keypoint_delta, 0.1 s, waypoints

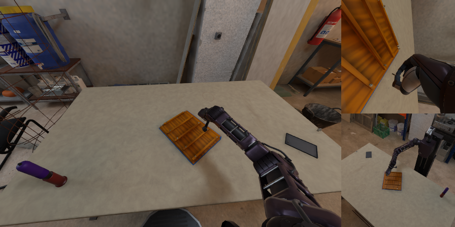R 215 541 476, 45 86 24, -57 7 82, 0, tips 15 34 90, 16 44 91, 5 37 57, -8 35 50, -18 34 46. Base. Head -5 45. Camera 632, 0 71 70, 100 0 0

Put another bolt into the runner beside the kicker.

R501499499501501497496501504t500503499i501498499m500500500r500500500l500500500 B503518501 E497499
